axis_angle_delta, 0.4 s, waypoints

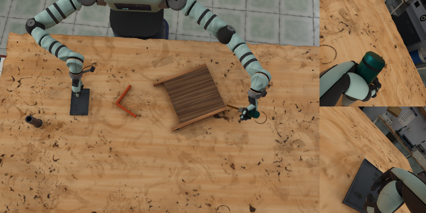R 604 -256 32, 0 0 -100, 98 -21 0, 2, tips 14 29 91, 15 51 92, 5 37 62. L 736 560 157, 68 -71 -19, -39 -58 72, 0, tips 13 -41 101, 20 -40 102, 4 -31 96. Base. Camera 1035 175 1466, -25 -1 -97, -5 100 1

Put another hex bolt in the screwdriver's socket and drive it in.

right position: 0.2 1.2 -2.5; rotation: -0.12 0.12 -0.99 0.5; gripper: 0.2; thumb: 0.0 0.0 0.0; index: 0.0 -0.1 0.0; middle: 0.0 0.0 0.0
left position: -0.1 -0.8 -0.6; rotation: 0.66 0.75 0.08 0.2; thumb: 0.5 -1.2 -0.5; index: -0.4 1.1 -0.6; middle: 0.0 0.3 -0.2
base: 0.0 0.0 0.0
